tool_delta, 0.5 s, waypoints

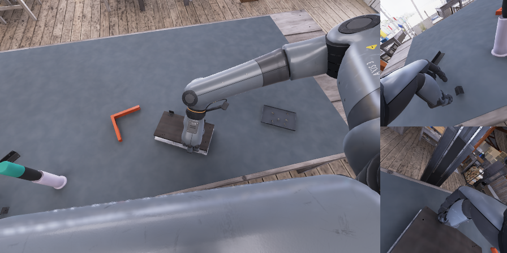R 19 626 241, 0 100 1, -26 1 -97, 0, tips 17 40 123, 24 54 124, 6 53 124, -14 42 56. L -686 647 19, 18 98 2, 29 -3 -96, 21, tips 17 -20 124, 26 -72 125, 6 -44 75, -13 -40 67. Base. Camera 692, 0 89 46, 100 0 0

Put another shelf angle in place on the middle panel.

R502501502500500500500t502514494i499493497m500493496r500500500 L500500500500500500501t500500500i500501500m500500500r500500500 B500500500
